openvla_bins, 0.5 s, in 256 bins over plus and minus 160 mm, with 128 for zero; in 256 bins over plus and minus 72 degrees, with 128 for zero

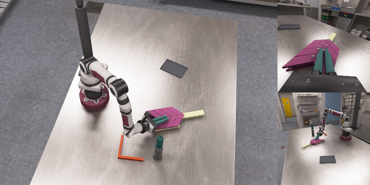R 144 140 1733, 79 -21 58, 55 66 -51, 6. Camera 1514, 1 -60 -80

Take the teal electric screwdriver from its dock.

128 128 128 128 128 128 67
